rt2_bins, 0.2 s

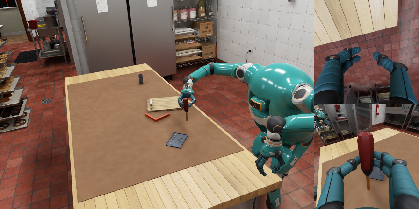R 511 -222 958, 47 83 -31, 87 -49 -1, 24, tips 0 -21 145, 12 21 146, -12 21 146. L 411 399 893, 0 0 -100, -96 27 0, 29, tips 0 24 145, 12 -22 146, -12 -23 146. Base. Camera 1092 1040 1669, -26 -85 -45, -94 33 -7

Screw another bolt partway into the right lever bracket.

0 121 151 125 112 137 148 237 128 128 128 128 128 128 128 128 128 128 128 128 128 128 128 196 128 128 128 128 128 128 128 128 128 128 128 128
